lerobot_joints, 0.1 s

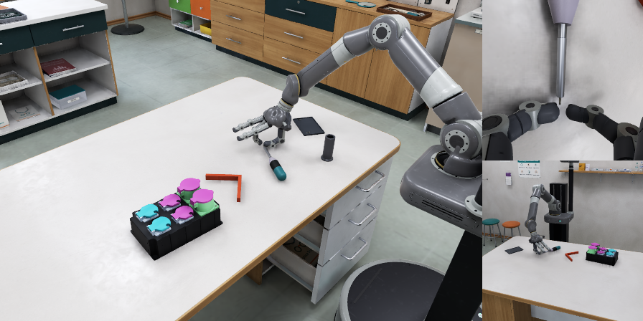R joints 10 50 13 88 20 37 -94, 742 97 20, 25 40 -88, 48 74 47, 8, tips 0 -17 158, 30 121 161, 0 15 160, -30 124 157. Torso joints 680. Base. Camera -129 1197 915, 55 -61 -57, -74 -67 1
{"j1.pos": 10.2, "j2.pos": 50.0, "j3.pos": 12.6, "j4.pos": 88.4, "j5.pos": 19.7, "j6.pos": 36.7, "j7.pos": -93.5, "grip.pos": 5, "thumb_x.pos": 0.0, "thumb_y.pos": -16.6, "thumb_z.pos": 158.0, "index_x.pos": 30.3, "index_y.pos": 120.8, "index_z.pos": 160.5, "middle_x.pos": 0.0, "middle_y.pos": 14.6, "middle_z.pos": 160.3, "ring_x.pos": -30.3, "ring_y.pos": 123.9, "ring_z.pos": 157.4, "t1.pos": 679.8, "forward.pos": 0.0, "left.pos": 0.0, "turn_left.pos": 0.0}

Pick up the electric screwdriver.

{"j1.pos": 10.2, "j2.pos": 50.0, "j3.pos": 12.6, "j4.pos": 88.4, "j5.pos": 19.7, "j6.pos": 36.8, "j7.pos": -93.5, "grip.pos": 6, "thumb_x.pos": 0.0, "thumb_y.pos": -17.2, "thumb_z.pos": 158.1, "index_x.pos": 30.3, "index_y.pos": 124.8, "index_z.pos": 156.5, "middle_x.pos": 0.0, "middle_y.pos": 15.1, "middle_z.pos": 160.4, "ring_x.pos": -30.3, "ring_y.pos": 124.6, "ring_z.pos": 156.8, "t1.pos": 679.7, "forward.pos": 0.0, "left.pos": 0.0, "turn_left.pos": 0.0}
